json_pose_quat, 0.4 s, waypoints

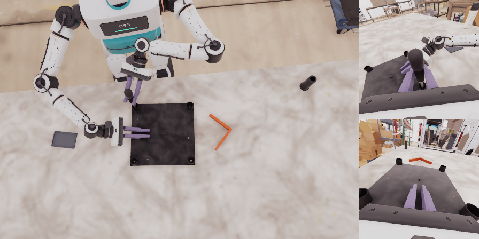R 576 -11 28, 17 92 -37, 98 -18 0, 17. L 441 -49 153, 71 -43 -56, -52 -86 -1, 29. Base. Camera 902 91 1375, -26 5 -96, 20 98 -1
{"right": {"position": [0.576, -0.011, 0.028], "rotation": [0.360, -0.634, -0.530, -0.433], "gripper": 0.017}, "left": {"position": [0.441, -0.049, 0.153], "rotation": [0.123, 0.849, -0.239, 0.455], "gripper": 0.029}, "base": [0.000, 0.000, 0.000]}

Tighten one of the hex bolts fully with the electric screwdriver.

{"right": {"position": [0.576, -0.012, 0.023], "rotation": [0.356, -0.640, -0.530, -0.427]}, "left": {"position": [0.442, -0.049, 0.147], "rotation": [0.123, 0.850, -0.239, 0.453], "gripper": 0.000}}
